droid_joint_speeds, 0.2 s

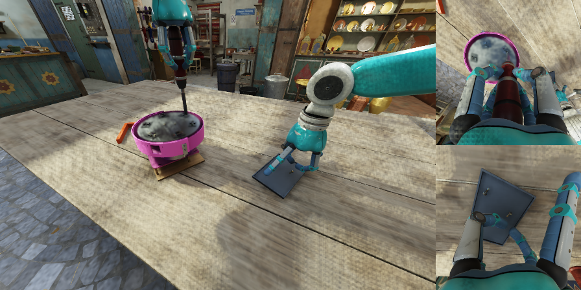R joints 67 37 -82 83 76 -72 -149, 475 -162 36, 0 0 -100, -87 -50 0, 8, tips 0 -10 111, 95 0 110, 0 11 111, -94 0 110. L joints 87 37 -69 68 -89 93 30, 563 159 267, 0 -1 -100, 95 -30 1, 23, tips 0 18 122, 19 0 122, 0 -18 122, -16 0 122. Torso joints 473. Base. Head 7 37. Camera 163 11 321, 80 10 -60, 13 -99 0

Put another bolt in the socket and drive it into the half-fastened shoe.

[0.00, 0.00, 0.00, 0.00, 0.00, 0.00, 0.00, 0.94, 0.000, 0.000, 0.000, 0.000, 0.000, 0.000, 0.000, 0.000, 0.000, 0.000, 0.000, 0.000, -0.01, 0.01, 0.00, 0.01, -0.01, -0.01, 0.00, 0.94, 0.000, 0.000, 0.000, 0.000, 0.000, 0.000, 0.000, 0.000, 0.000, 0.000, 0.000, 0.000, 0.000, 0.000, 0.000, 0.00, 0.00, 0.00]
